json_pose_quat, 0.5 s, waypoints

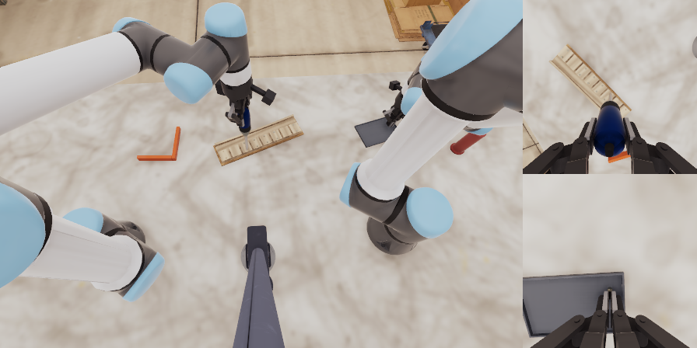R 450 -514 28, 0 0 -100, 20 -98 0, 2. L 364 23 223, -2 -5 -100, -92 39 0, 36. Camera -100 -3 841, 41 -2 -91, -6 -100 0
{"right": {"position": [0.450, -0.514, 0.028], "rotation": [0.001, 0.995, 0.102, 0.002], "gripper": 0.002}, "left": {"position": [0.364, 0.023, 0.223], "rotation": [0.021, 0.551, -0.834, 0.017], "gripper": 0.036}}

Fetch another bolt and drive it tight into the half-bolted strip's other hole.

{"right": {"position": [0.450, -0.514, 0.027], "rotation": [0.000, 0.995, 0.102, 0.001], "gripper": 0.001}, "left": {"position": [0.365, 0.023, 0.222], "rotation": [0.018, 0.551, -0.834, 0.018], "gripper": 0.026}}
